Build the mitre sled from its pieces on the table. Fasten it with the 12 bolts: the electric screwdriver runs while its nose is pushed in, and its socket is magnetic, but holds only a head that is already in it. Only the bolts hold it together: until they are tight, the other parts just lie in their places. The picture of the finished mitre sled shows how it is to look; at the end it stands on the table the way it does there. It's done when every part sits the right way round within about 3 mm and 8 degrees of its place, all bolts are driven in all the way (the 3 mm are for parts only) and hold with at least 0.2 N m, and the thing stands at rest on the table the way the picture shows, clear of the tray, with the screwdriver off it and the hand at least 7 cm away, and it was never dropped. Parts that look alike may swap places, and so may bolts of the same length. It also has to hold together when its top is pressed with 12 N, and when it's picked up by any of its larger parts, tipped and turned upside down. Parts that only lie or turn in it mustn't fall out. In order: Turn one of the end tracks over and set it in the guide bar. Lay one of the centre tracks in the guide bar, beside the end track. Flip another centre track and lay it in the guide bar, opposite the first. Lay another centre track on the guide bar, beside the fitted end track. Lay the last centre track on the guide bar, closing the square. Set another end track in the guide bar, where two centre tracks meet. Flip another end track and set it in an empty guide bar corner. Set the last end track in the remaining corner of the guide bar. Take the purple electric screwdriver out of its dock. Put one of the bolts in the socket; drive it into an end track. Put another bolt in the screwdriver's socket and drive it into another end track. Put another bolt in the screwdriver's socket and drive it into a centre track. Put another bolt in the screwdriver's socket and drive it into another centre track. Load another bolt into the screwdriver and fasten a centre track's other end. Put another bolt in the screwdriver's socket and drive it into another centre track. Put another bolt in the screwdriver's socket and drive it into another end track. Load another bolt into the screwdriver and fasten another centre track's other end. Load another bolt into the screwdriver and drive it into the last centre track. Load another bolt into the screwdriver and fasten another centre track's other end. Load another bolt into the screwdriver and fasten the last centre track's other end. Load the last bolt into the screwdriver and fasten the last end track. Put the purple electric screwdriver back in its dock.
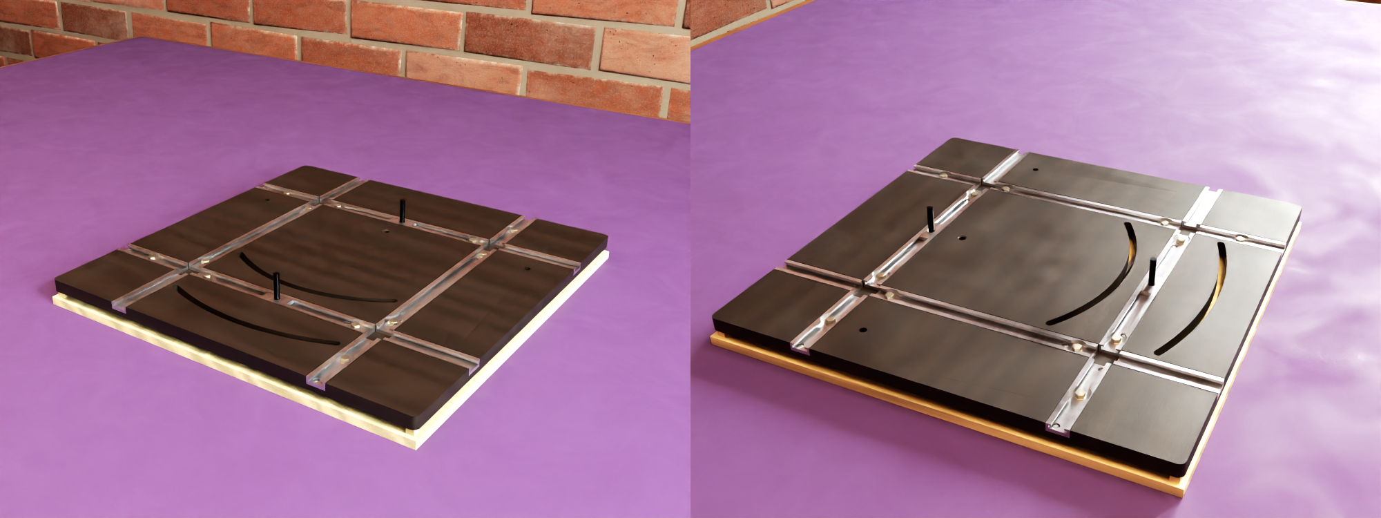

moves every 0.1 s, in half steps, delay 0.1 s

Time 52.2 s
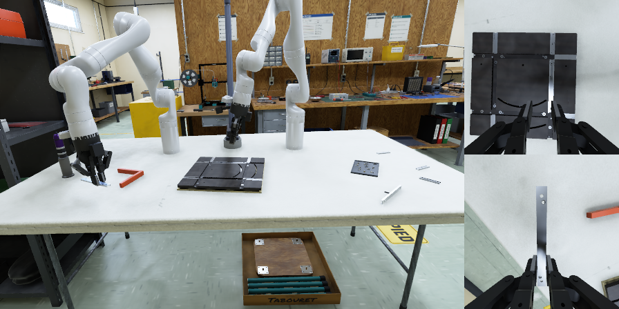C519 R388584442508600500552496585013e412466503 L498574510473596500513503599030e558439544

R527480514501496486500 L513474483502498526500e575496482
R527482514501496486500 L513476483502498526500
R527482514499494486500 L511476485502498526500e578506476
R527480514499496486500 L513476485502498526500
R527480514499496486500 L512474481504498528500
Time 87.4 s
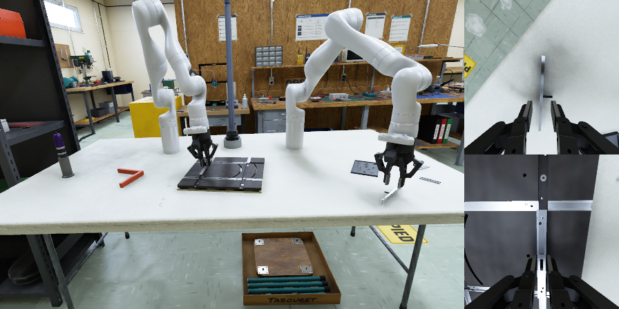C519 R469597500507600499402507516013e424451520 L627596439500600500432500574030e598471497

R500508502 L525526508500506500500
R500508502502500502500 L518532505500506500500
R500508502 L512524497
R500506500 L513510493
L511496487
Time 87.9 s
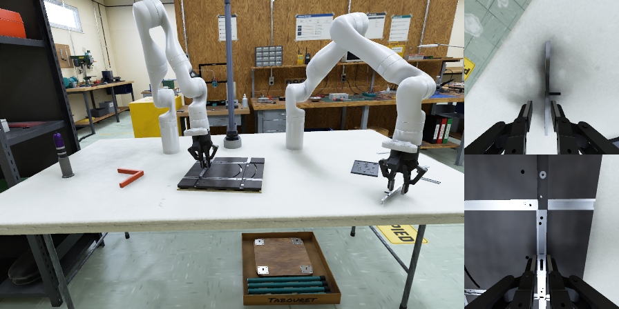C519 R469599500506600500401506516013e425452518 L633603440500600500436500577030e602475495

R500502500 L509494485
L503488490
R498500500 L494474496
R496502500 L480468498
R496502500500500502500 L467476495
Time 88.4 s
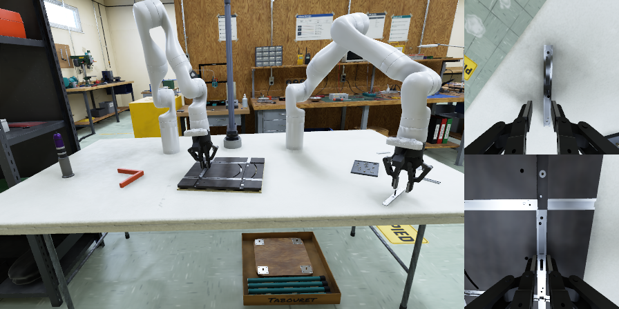C519 R468599500506600500401506516013e426452518 L633598438500600500436500577030e603475495

R496502500500500504500 L472492496
R500502500501500508500 L488496497
R500502500501500508500
R502502500501500508500
hold
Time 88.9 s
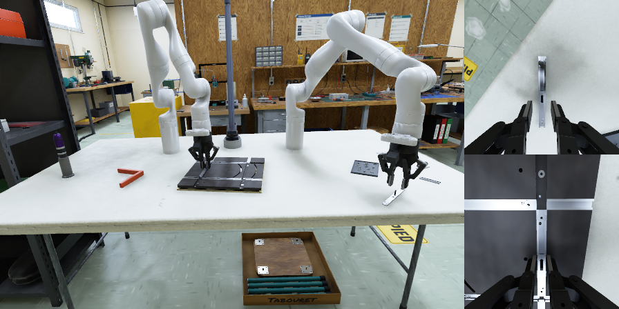C519 R468599500501600500401501516013e429453518 L629596437500600500436500577030e599473496

hold
hold
hold
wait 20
R500502500500500500514 L500504500
R500502500500500500511 L500514500
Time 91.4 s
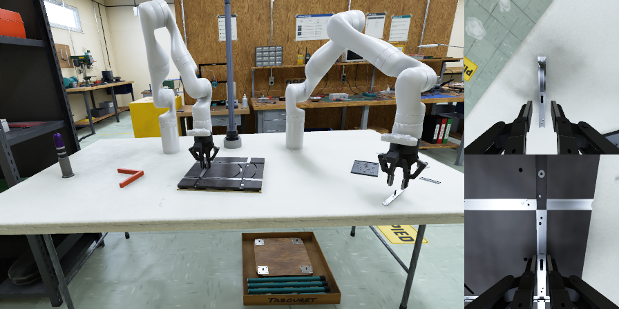C519 R469599500499600500401499516013e430453518 L629596437500600500436500577030e599473496

R500498500 L500526502
R500486500 L500534502e499516488
R500474500 L500532500
R500468498 L498526500
R498474500 L500516500
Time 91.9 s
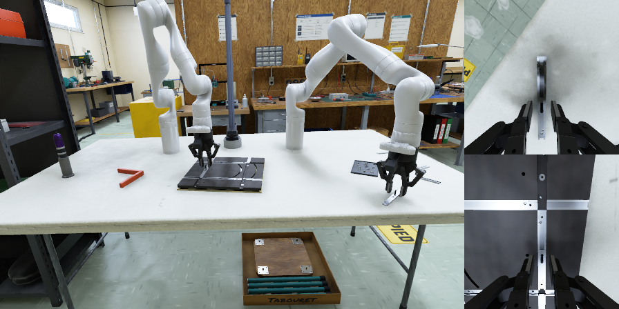C519 R469596500500600500401500516024e429452520 L629603437500600500436500577030e600476493

R500486500 L500512502
R502496500502500500500 L500508502
L500504500
hold
hold
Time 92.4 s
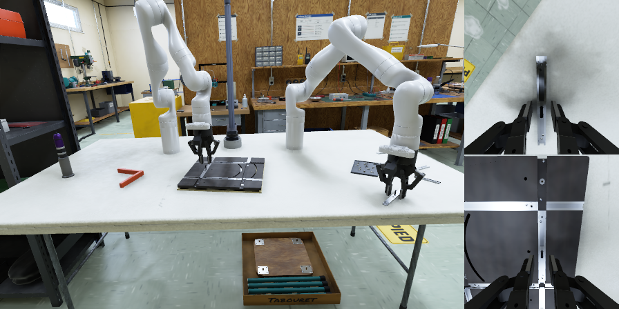C519 R469593500500600501401500516024e426450522 L629605437500600500436500577030e600477493

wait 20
R500500500500500500538
R496492500 L500502500
R490478501 L500498500
R482456499 L500496500
R474436502500502500500 L500496500500500500479
R468420501500504500500e457460566 L500496498
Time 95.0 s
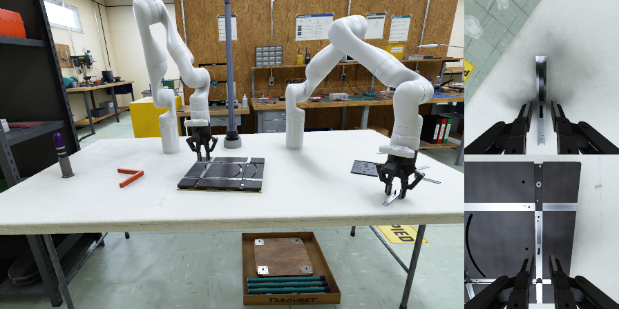C519 R467588500500600500401500516025e423448525 L629605437500600500436500577030e600477493

R464408503500506500500
R458404501502508500500 L500500500
R452404502502510500500
R440414505502512500500 L500500500500500500495
R426426504502512502500 L500500500500500500504
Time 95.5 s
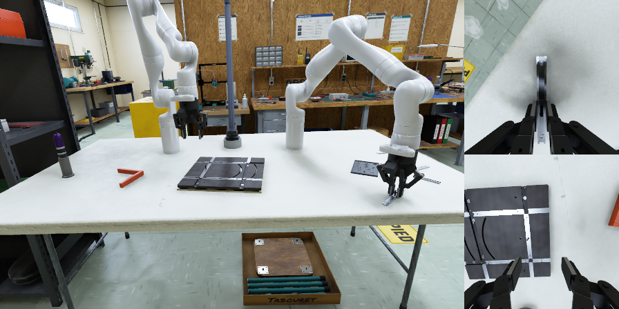C519 R456564501500600500402500522062e412437546 L629604437500600500436500577013e600477493

R410448505502510502500
R400468504502510500500
R394486507502512500500
R390496509500512502500
R392500507500512502500
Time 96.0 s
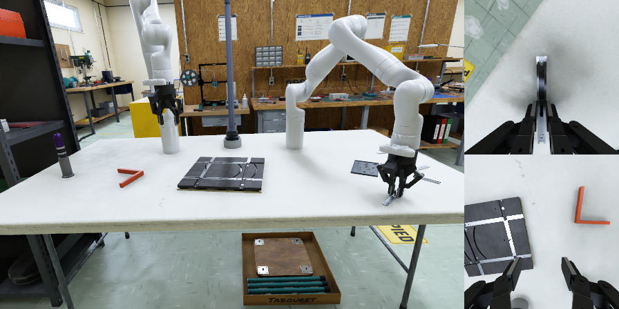C519 R433552502500600500405500531062e407433566 L629604437500600500436500577013e600477493

R392500507500512500500
R392500507500510500500
R390500509500510502500
R392500507502512502500
R392500505500512502500
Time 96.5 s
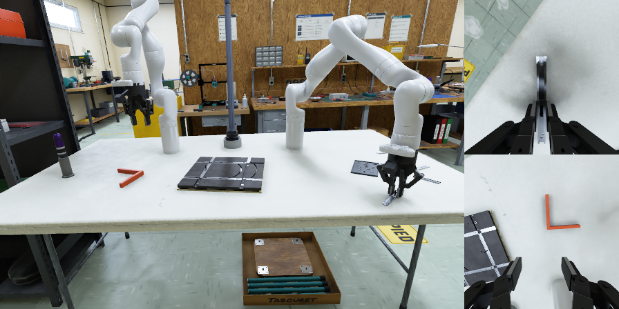C519 R407552504500600500408500540062e407432572 L629604437500600500436500577013e600477493

R390500505500512500500
R390500505500512500500
R398502506500510502500
R410502505500508502500e463506487
R416500505500508502500e450508496
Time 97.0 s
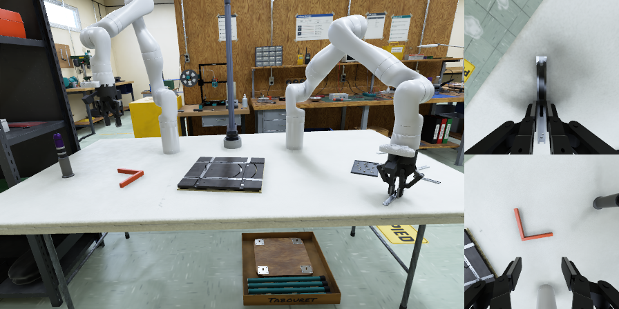C519 R375552506500600500413500550062e401433569 L629604437500600500436500577013e600477493

R408500507500510502500e434512503
R396500508500510500500e424516506
R390500507500512500500e420520504
R392502505500512500500e422524502
R394502507500510502500e422528504
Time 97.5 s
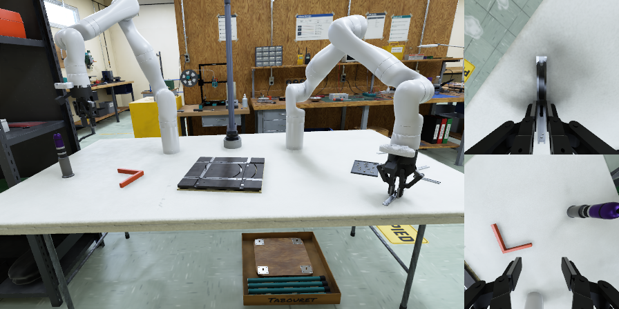C519 R349552507500600500418500558062e383437569 L629604437500600500436500577013e600477493

R394502507500508502500e420532508
R402500506e425534510
R416502507500504500500e431534512
R438500505e447528510
R458500501
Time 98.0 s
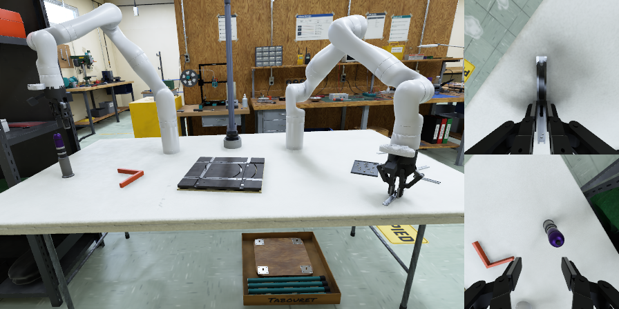C519 R323552509500600500422500563062e363445571 L629604437500600500436500577013e600477493

R480500500
Re492504503
R500500500
hold
hold
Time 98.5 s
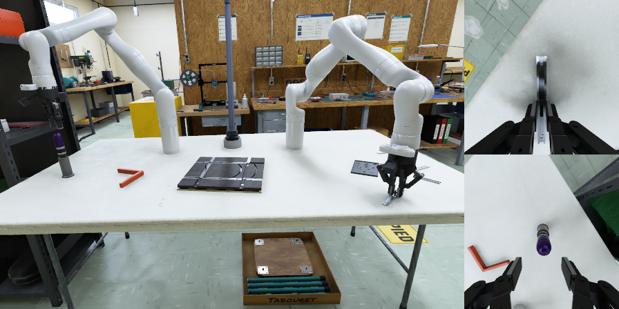C519 R317552510500600500422500563062e358448572 L629604437500600500436500577013e600477493

hold
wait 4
L498496502
L494484504
L487466507
L471448512500498500500
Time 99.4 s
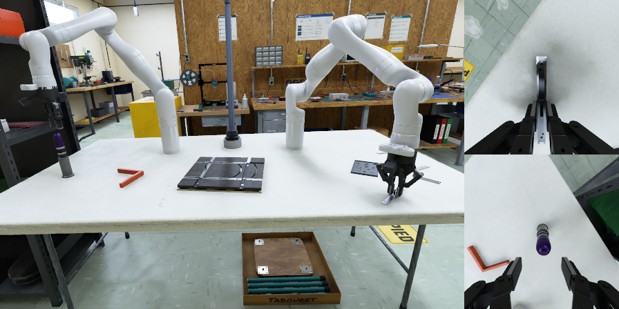C519 R317552510500600500422499563062e358448573 L628603438500600500436500577013e600476494

L453440520500494500500
L432446530500490500500
L415460537500486502500
L405478544502482502500e434458533
L404490548502482502500
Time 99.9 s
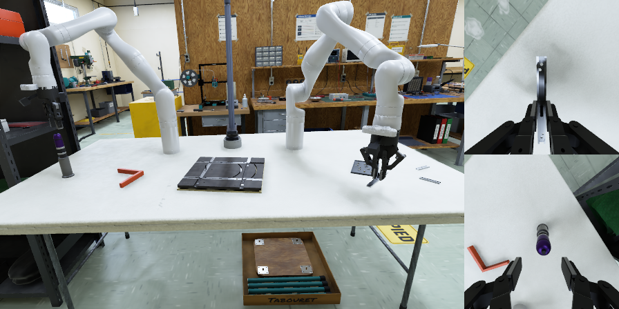C519 R317552510500600500422499563062e358448573 L613590444499600500430500572013e590463502

L402498548502482502500
L404500548502482502500
L401500546500482502500
L401500546500482502500
L403498546502482502500
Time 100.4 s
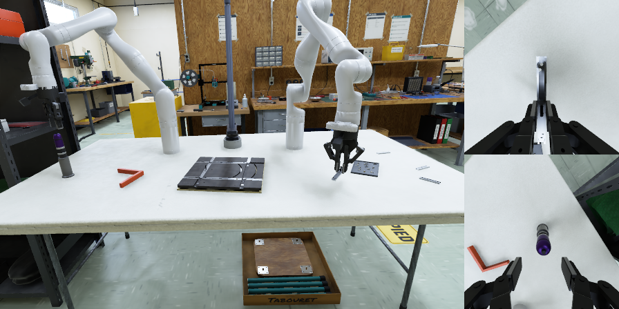C519 R317552510500600500422499563062e358448573 L587589456497600500419498559013e574455511

L405500544502482502500e442484531
L403500544500482502500
L401500546502482502500
L403498544502482502500
L403500546502482502500
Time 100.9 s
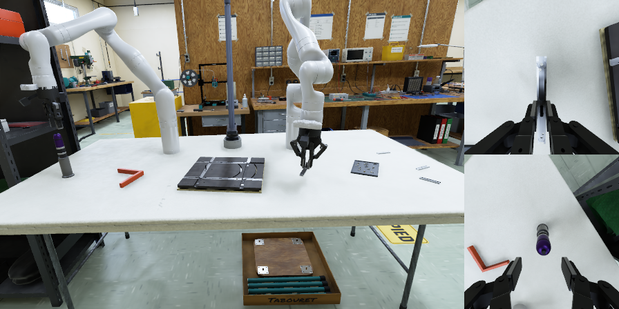C519 R317552510500600500422499563062e358448573 L561589468496600501410496544013e559450520

L403498546500482502500
L403500546500482502500
L403498544502482502500
L403500544502482502500e447500536
L403504546502482502500
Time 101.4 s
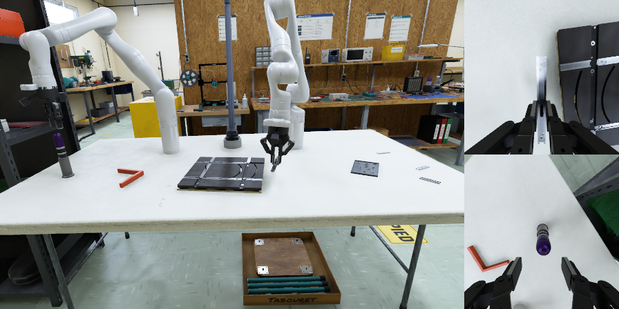C519 R317552510500600500422499563062e358448572 L538589479494600501405494529013e546448530

L409512545502486502500
L421522539500490502500
L438526529
L462528521500498502500
L479522510
